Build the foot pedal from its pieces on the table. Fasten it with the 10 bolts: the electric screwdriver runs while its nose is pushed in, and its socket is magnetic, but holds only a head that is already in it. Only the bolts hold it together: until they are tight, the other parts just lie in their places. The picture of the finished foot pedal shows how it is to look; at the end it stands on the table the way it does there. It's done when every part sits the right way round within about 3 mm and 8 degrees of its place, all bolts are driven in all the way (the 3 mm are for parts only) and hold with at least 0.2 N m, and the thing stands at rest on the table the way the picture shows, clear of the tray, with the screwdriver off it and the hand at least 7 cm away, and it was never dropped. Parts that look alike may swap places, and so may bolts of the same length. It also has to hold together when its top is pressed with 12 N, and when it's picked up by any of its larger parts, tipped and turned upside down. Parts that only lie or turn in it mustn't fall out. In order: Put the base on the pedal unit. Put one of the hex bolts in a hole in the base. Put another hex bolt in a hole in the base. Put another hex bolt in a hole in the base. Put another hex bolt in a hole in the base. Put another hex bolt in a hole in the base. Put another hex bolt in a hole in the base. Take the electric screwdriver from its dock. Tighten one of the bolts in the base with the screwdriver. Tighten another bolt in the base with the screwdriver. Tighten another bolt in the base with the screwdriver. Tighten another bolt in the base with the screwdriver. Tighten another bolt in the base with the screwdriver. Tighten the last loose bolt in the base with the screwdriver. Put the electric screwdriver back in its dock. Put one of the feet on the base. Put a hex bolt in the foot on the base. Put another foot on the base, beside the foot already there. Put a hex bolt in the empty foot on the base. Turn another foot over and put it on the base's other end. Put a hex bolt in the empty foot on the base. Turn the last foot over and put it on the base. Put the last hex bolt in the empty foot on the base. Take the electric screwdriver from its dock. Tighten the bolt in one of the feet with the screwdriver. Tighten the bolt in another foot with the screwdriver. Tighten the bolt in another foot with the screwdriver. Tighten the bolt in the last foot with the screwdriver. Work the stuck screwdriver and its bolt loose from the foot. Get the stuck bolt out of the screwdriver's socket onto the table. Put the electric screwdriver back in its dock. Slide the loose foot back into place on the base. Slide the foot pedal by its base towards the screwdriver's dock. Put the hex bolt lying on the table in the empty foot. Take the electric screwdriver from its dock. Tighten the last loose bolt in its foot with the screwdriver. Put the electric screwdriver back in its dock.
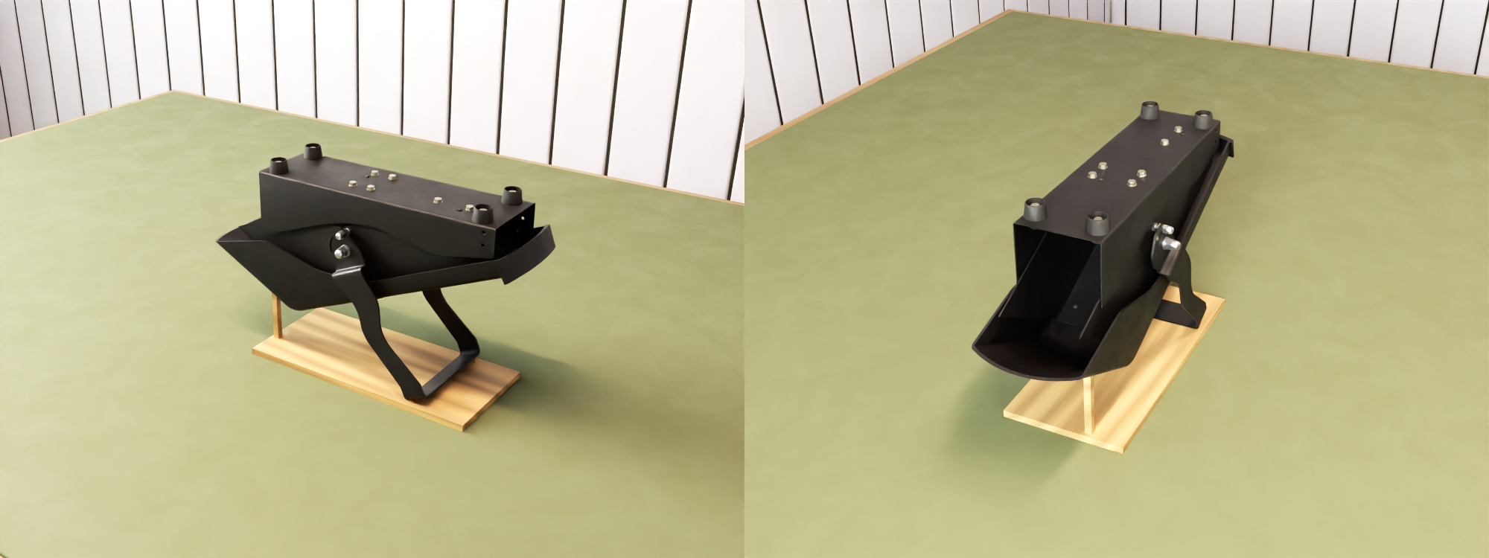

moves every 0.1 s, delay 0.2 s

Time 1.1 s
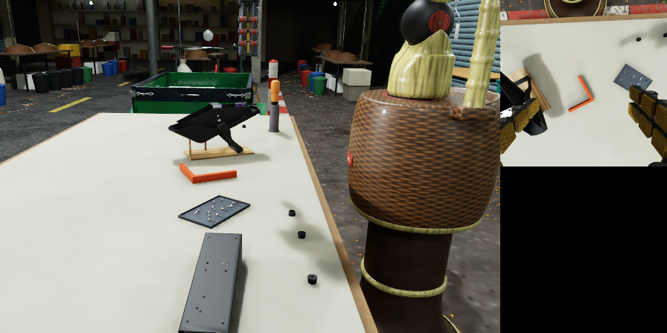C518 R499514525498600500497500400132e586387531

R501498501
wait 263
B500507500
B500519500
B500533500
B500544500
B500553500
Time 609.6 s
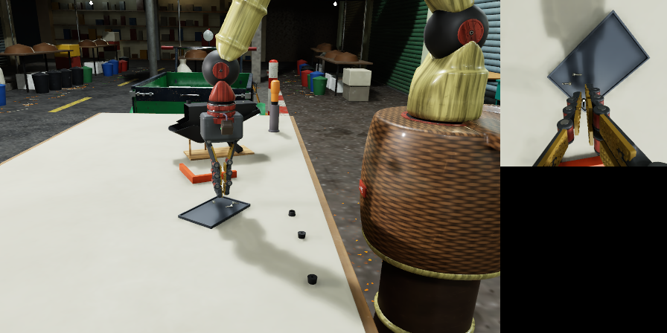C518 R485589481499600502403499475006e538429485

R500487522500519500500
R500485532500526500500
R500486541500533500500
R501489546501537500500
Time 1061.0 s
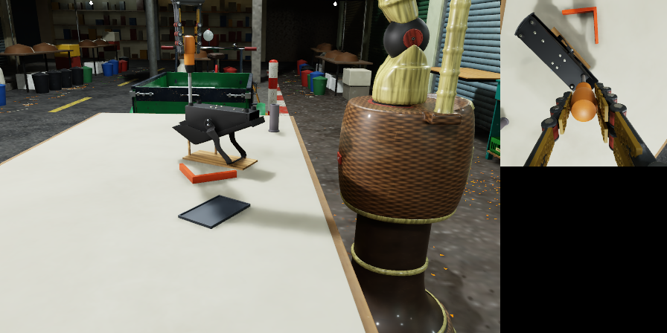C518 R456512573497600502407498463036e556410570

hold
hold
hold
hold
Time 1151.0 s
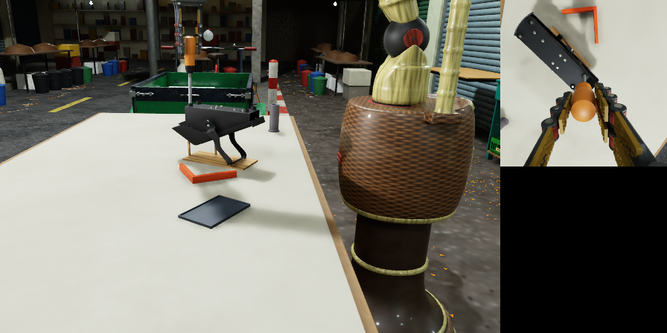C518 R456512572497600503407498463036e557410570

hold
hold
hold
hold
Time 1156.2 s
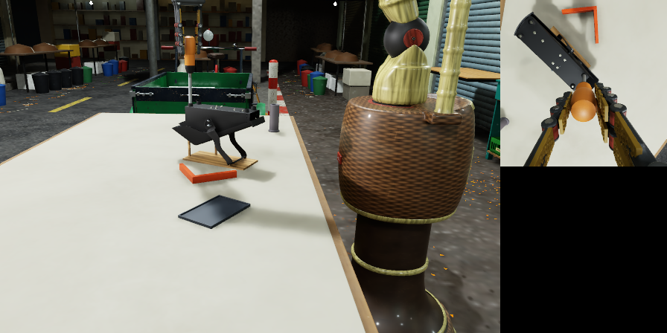C518 R456512573497600503407498463036e556410570

hold
hold
R502500501
R502500501500500499500
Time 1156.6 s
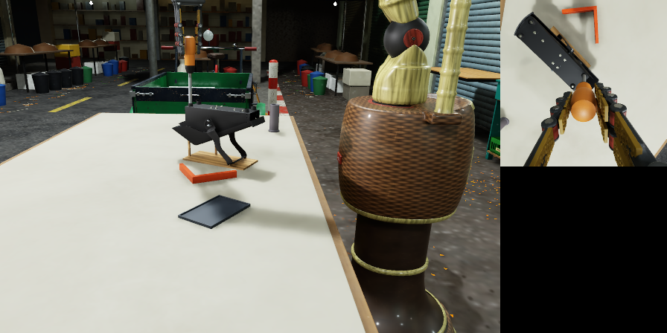C518 R456512573497600503407498463036e556410570

R502500502
hold
hold
hold
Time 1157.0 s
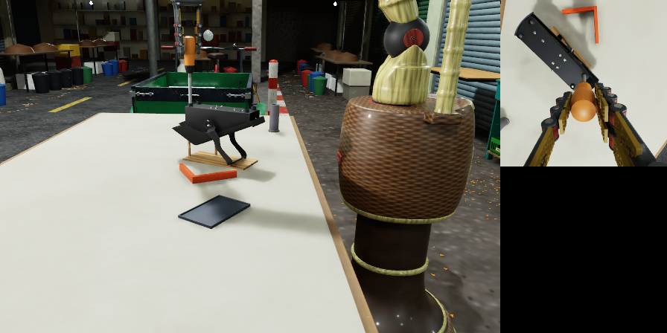C518 R456512573498600503407499463036e556411570

hold
hold
hold
hold
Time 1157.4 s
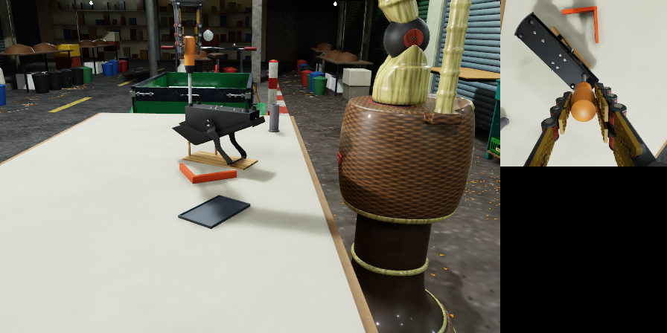C518 R456512573498600502407499463036e556411570

R502500501
hold
hold
hold
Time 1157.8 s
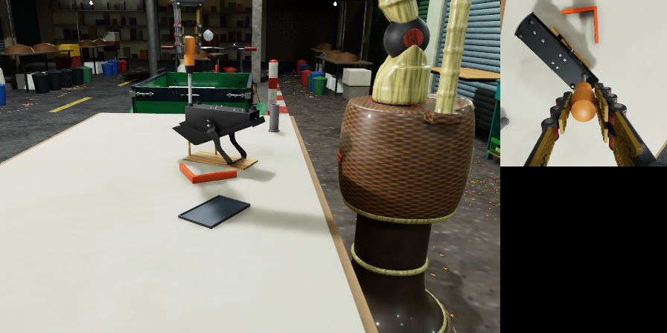C518 R456512573498600502407499463036e556411570

hold
hold
hold
hold
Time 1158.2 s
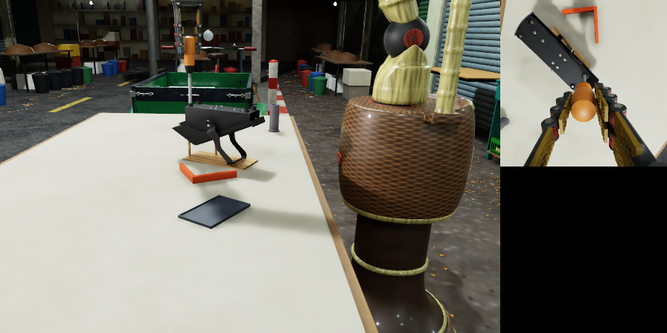C518 R456512573498600502407499463036e556411570

hold
hold
hold
R502500501500500499500
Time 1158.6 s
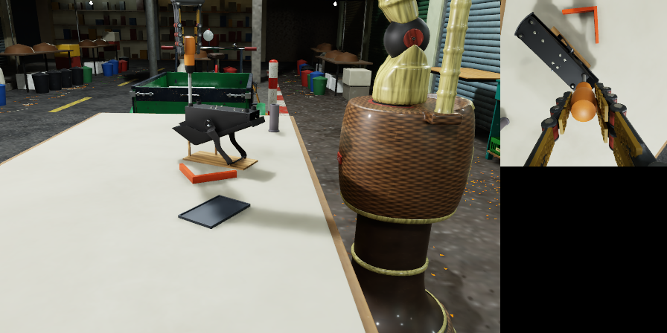C518 R456512573498600503407499463036e556411570

hold
R501500501
R501500501499500499500
hold
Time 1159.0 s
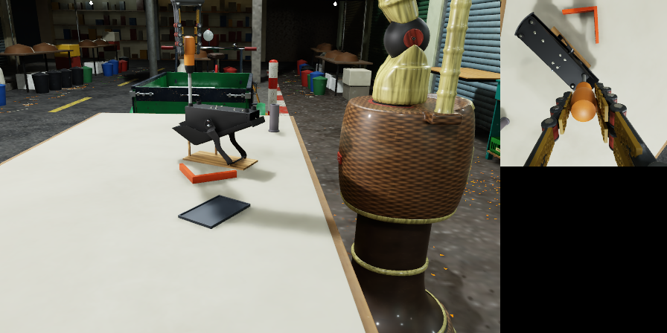C518 R456512573498600502407499463036e555411570

hold
hold
hold
hold
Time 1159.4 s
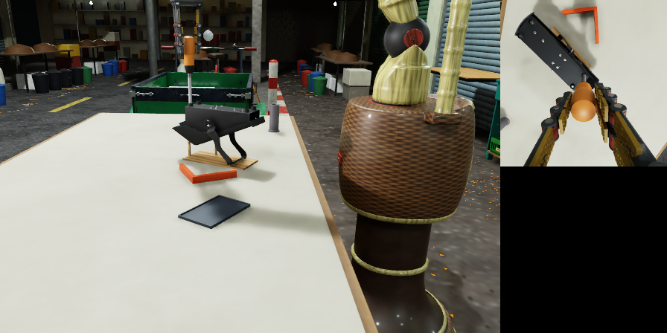C518 R456512573498600502407499463036e555411570

hold
hold
hold
hold
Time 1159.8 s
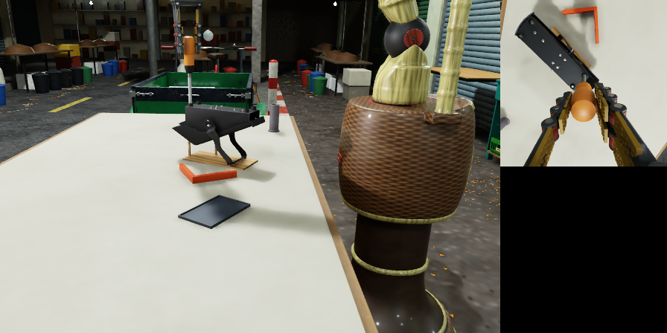C518 R456512573498600502407499463036e555411570

hold
hold
hold
hold
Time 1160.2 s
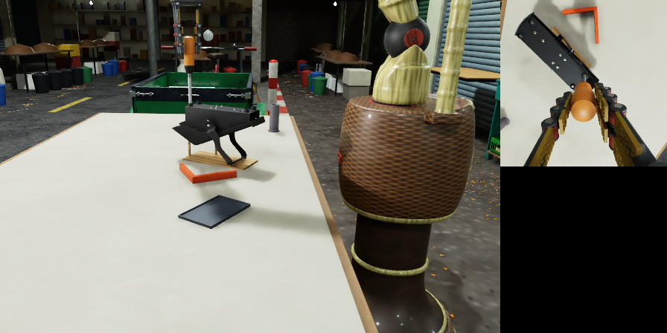C518 R456512573498600502407499463036e555411570

hold
hold
hold
hold
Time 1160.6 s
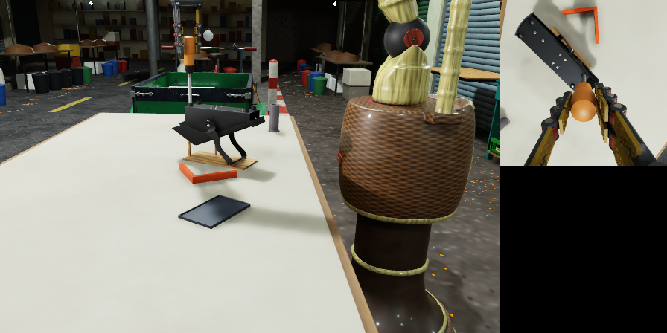C518 R456512573498600502407499463036e555411570

hold
hold
hold
hold
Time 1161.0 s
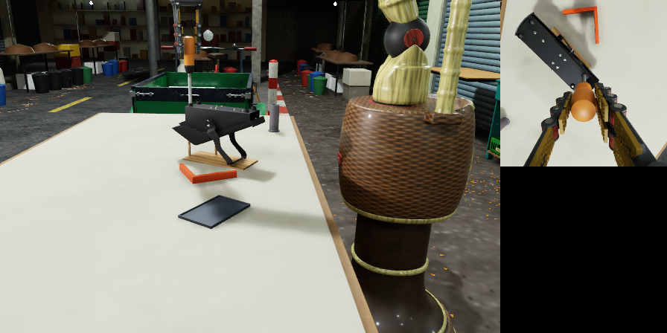C518 R456512573498600502407499463036e555411570

hold
hold
hold
hold
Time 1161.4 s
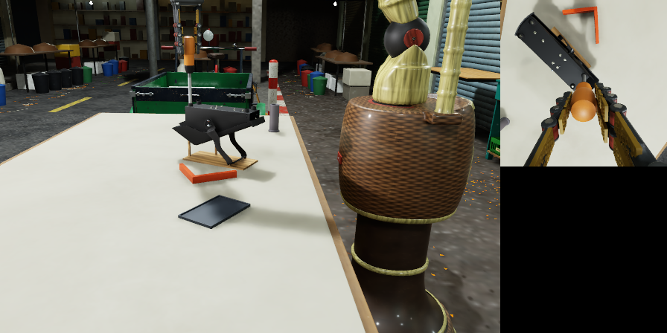C518 R456512573498600502407499463036e555411570

hold
hold
hold
hold
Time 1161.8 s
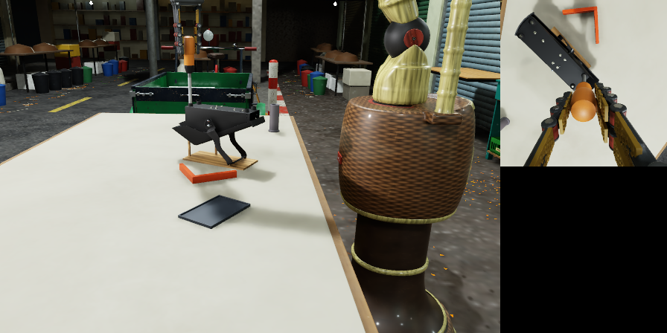C518 R456512573498600502407499463036e555411570

hold
hold
hold
hold
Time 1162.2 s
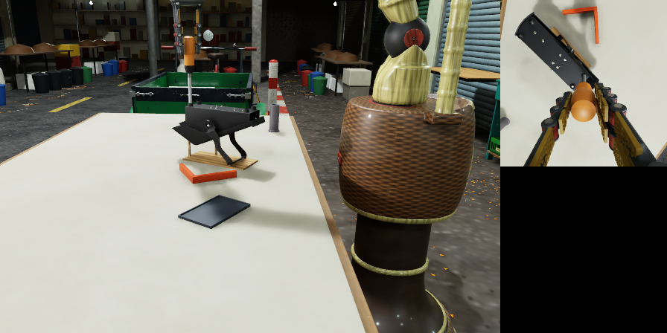C518 R456512573498600502407499463036e555411570

hold
hold
hold
hold
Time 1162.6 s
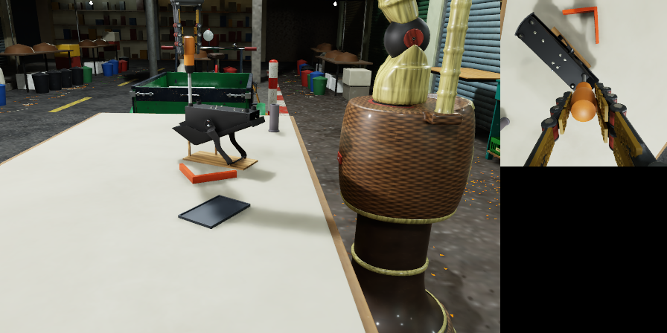C518 R456512573498600502407499463036e555411570

hold
R502500501500500499500
hold
hold
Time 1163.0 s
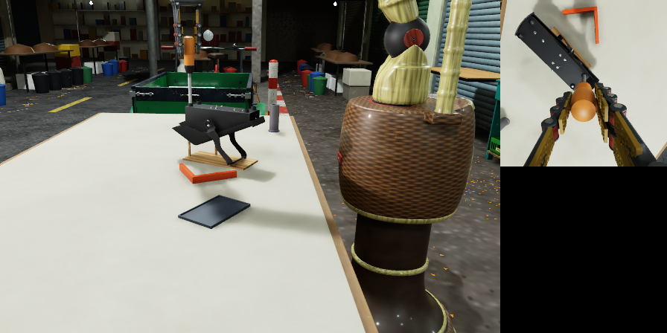C518 R456512573498600502407499463036e555411570

hold
hold
hold
hold
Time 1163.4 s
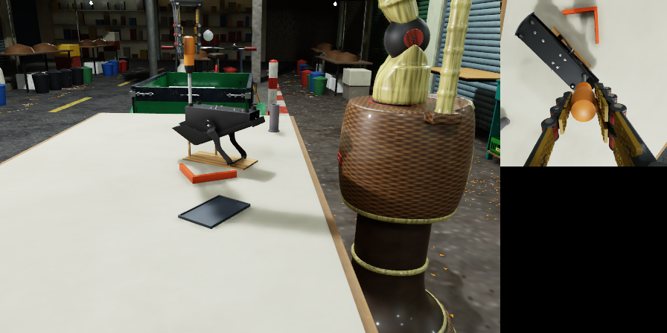C518 R456512573498600502407499463036e555411570

hold
hold
hold
hold
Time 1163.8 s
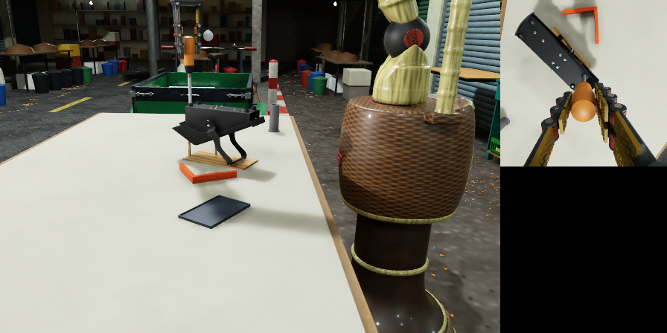C518 R456512573498600502407499463036e555411570

hold
hold
hold
hold
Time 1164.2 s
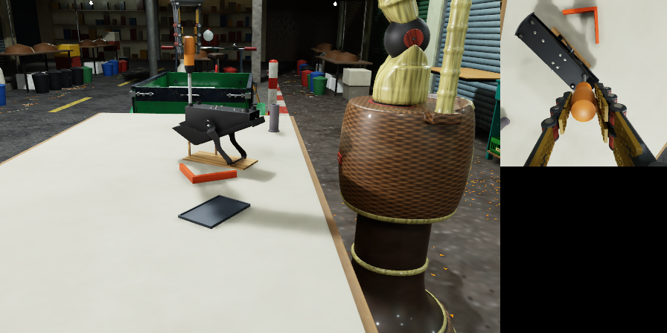C518 R456512573498600502407499463036e555411570

hold
hold
hold
hold
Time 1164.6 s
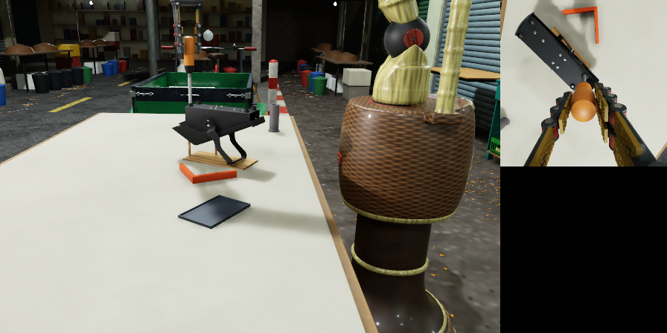C518 R456512573498600502407499463036e555411570

R502502501
R502505501
R502507501
R503507501
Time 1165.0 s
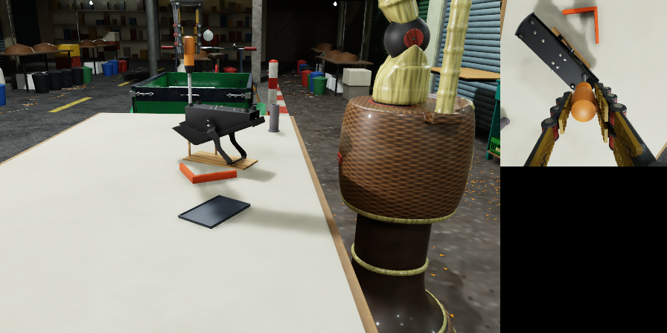C518 R456512573498600502407499463036e555411570

R503507501
hold
hold
hold
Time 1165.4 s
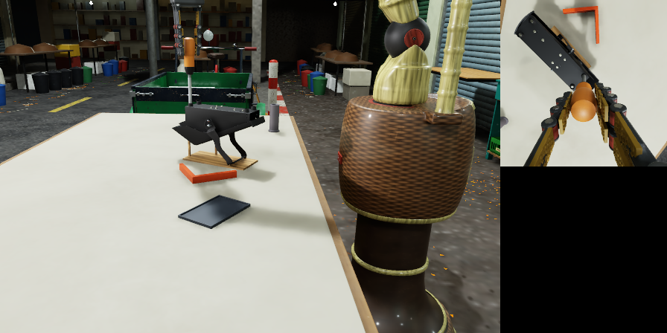C518 R456513573498600503408499462036e554411570

hold
hold
hold
hold
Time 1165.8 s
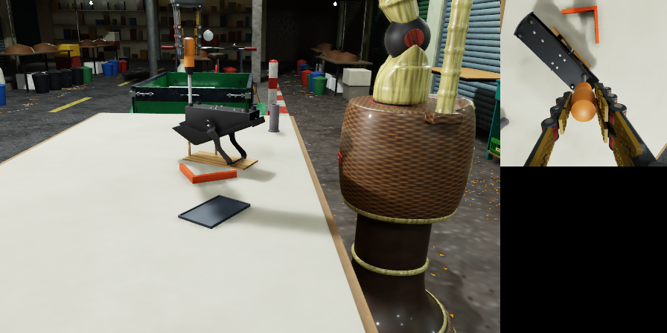C518 R456513573498600502407499463036e554412570

hold
hold
hold
hold
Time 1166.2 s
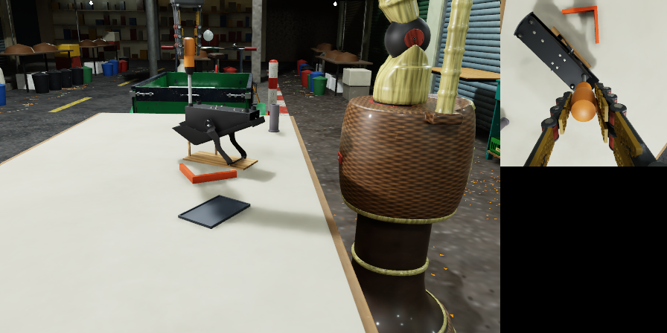C518 R456513573498600502407499463036e554412570

hold
hold
hold
R503506501
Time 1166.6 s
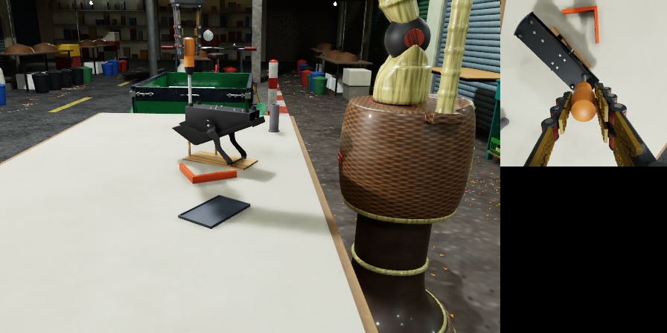C518 R456513573498600502407499463036e554412570

hold
hold
hold
hold
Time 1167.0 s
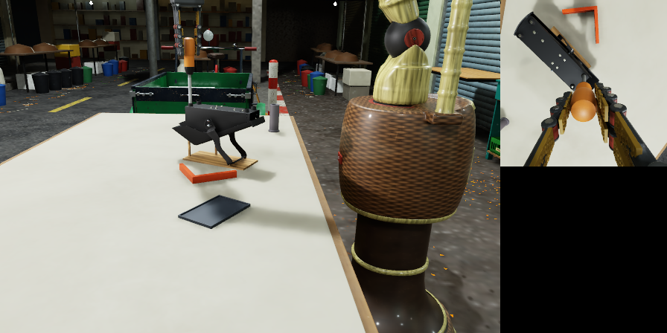C518 R456513573498600502407499463036e554412570

hold
hold
hold
hold
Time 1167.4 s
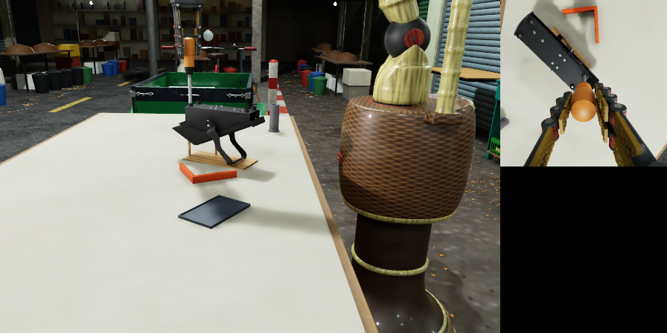C518 R456513573498600502407499463036e554412570

hold
hold
hold
hold
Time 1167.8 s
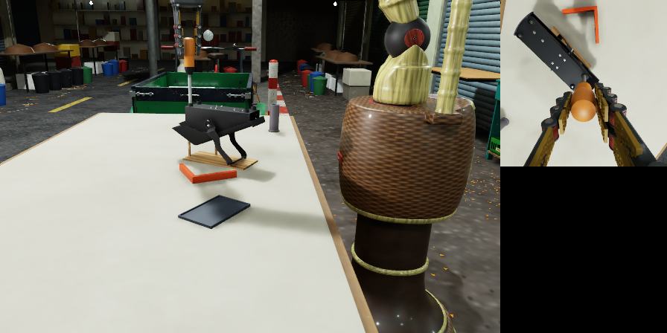C518 R456513573498600502407499463036e554412570

hold
hold
hold
hold
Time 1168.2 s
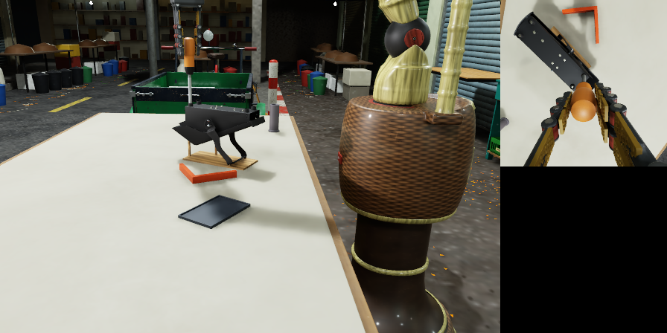C518 R456513573498600502407499463036e554412570

hold
hold
hold
hold
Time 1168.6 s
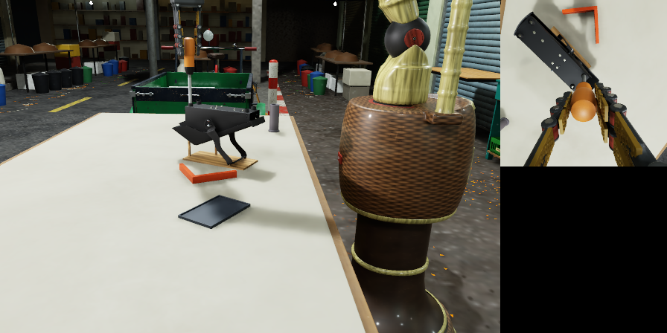C518 R456513573498600502407499463036e554412570

hold
hold
hold
hold
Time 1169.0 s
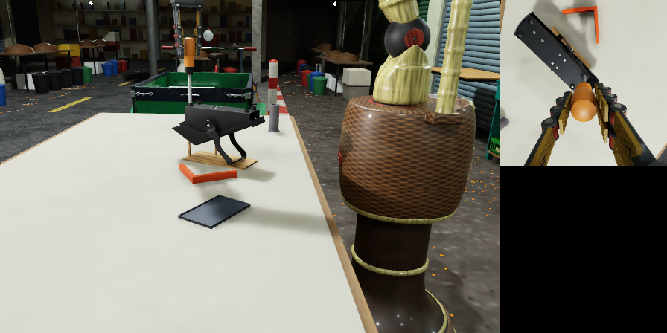C518 R456513573498600502407499463036e554412570

hold
hold
hold
hold
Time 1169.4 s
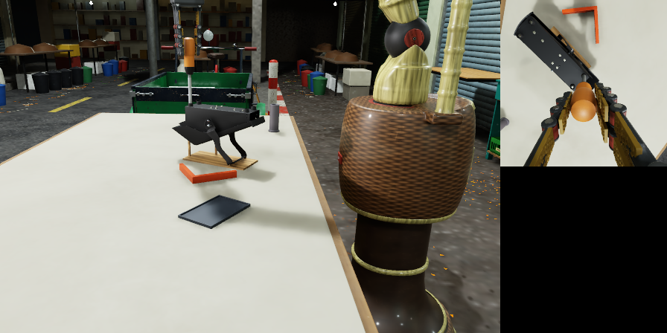C518 R456513573498600502407499463036e554412570

hold
hold
hold
hold
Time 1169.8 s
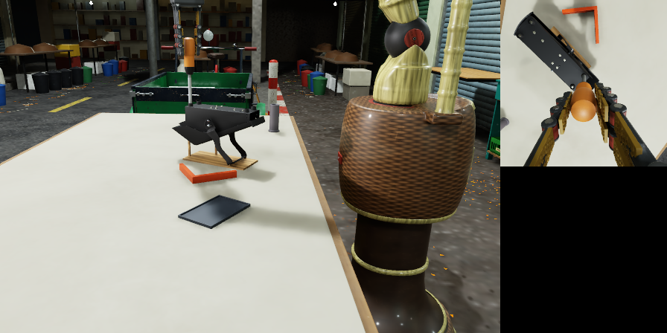C518 R456513573498600502407499463036e554412570

hold
hold
hold
hold
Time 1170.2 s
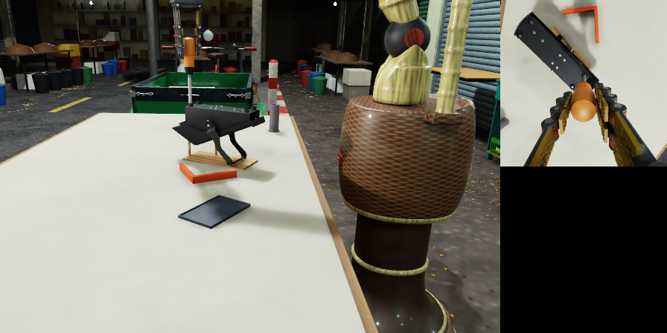C518 R456513573498600502407499463036e554412570

hold
hold
hold
hold
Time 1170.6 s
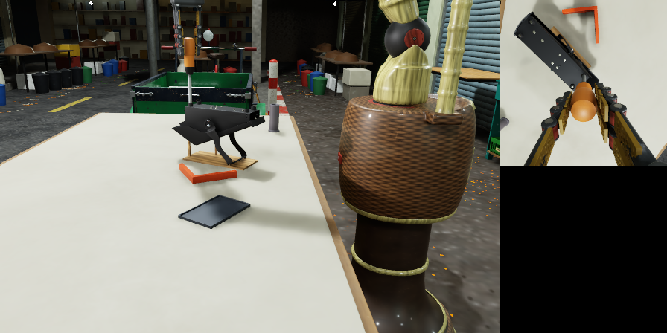C518 R456513573498600502407499463036e554412570

hold
hold
hold
hold
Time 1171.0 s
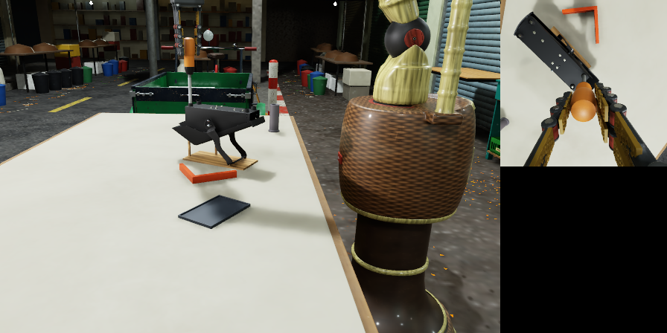C518 R456513573498600502407499463036e554412570

hold
hold
hold
R503507501
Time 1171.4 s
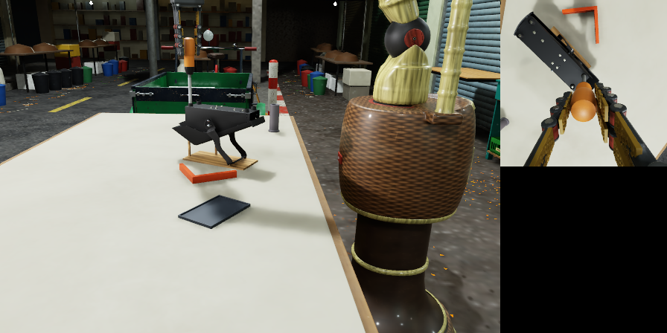C518 R456513573498600502407499463036e554412570

R503508501
R504510501
R504511501
R504512501
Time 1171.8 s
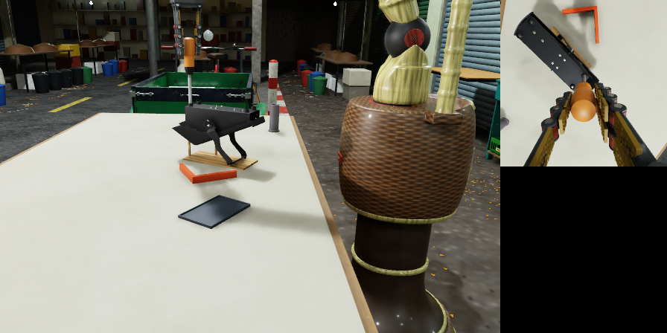C518 R456513573498600502407499463036e554412570

R504513501
hold
hold
hold
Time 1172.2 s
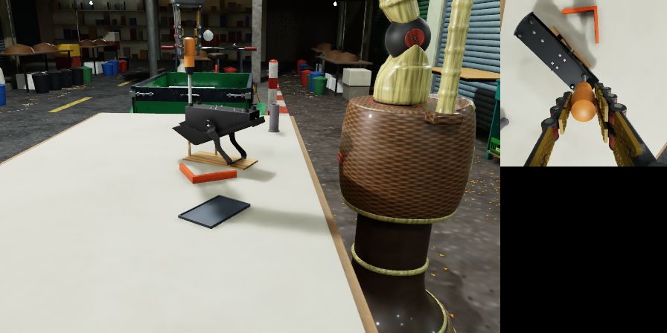C518 R456513573498600502407499463036e554412570

hold
hold
hold
hold
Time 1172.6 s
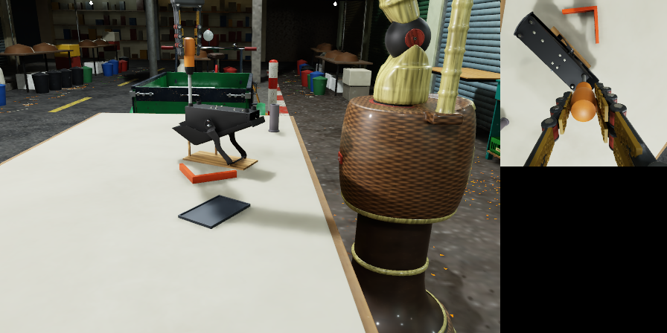C518 R456513573498600502407499463036e554412570

hold
hold
hold
hold
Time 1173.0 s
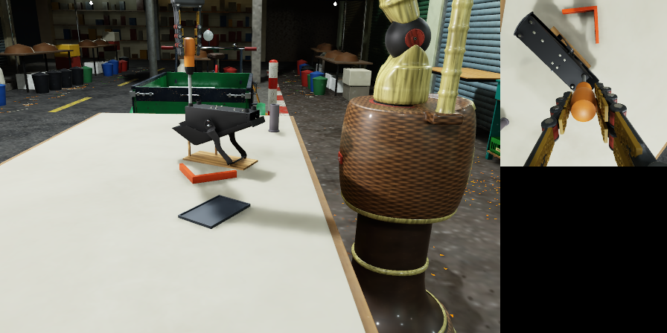C518 R456513573498600502407499463036e554412570

hold
hold
hold
hold
